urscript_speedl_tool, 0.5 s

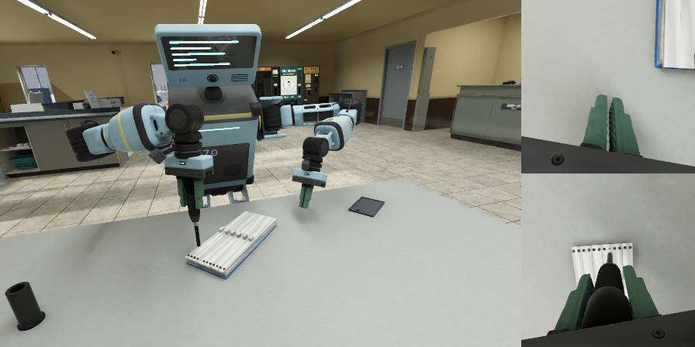R -186 271 587, -3 100 -9, -93 0 36, 34. L 136 401 815, -24 91 -33, -77 2 64, 5. Base. Camera 474, -1 32 95, 100 4 0

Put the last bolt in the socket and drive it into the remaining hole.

speedl(in_tool([0.000, 0.000, 0.000, 0.00, 0.00, 0.00]), a=5) # right
rq_move(254) # right
speedl(in_tool([-0.095, -0.065, -0.032, 0.24, -0.21, -0.62]), a=5) # left
rq_move(235) # left
set_base([0.000, 0.000, 0.000])
